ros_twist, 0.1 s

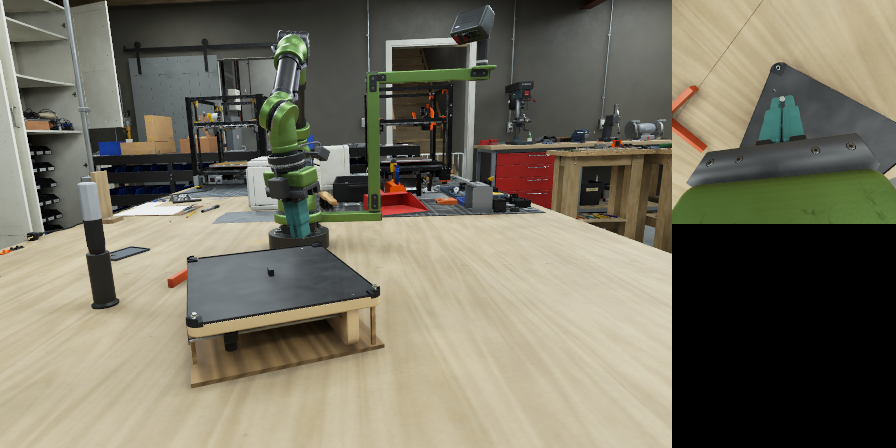R 350 49 125, -14 11 -99, 54 84 2, 6. Camera 1141 149 301, -98 -4 -20, -3 100 -3

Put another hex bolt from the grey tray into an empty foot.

twist: {linear: {x: -0.033, y: 0.032, z: -0.012}, angular: {x: 0.37, y: 0.74, z: 0.45}}
gripper: {position: 0.000}
